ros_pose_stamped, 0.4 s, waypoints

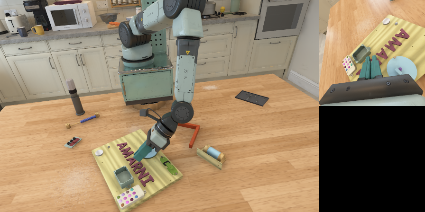R 457 -72 65, 10 -72 -69, -96 12 -26, 6. Camera 945 -31 575, -84 8 -54, 13 99 -7
pose: {position: {x: 0.4567, y: -0.0716, z: 0.0649}, orientation: {x: 0.570, y: -0.721, z: 0.339, w: 0.201}}
gripper: {position: 0.0060}

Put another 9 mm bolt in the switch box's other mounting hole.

pose: {position: {x: 0.4576, y: -0.1020, z: 0.0749}, orientation: {x: 0.449, y: -0.863, z: 0.220, w: 0.078}}
gripper: {position: 0.0000}
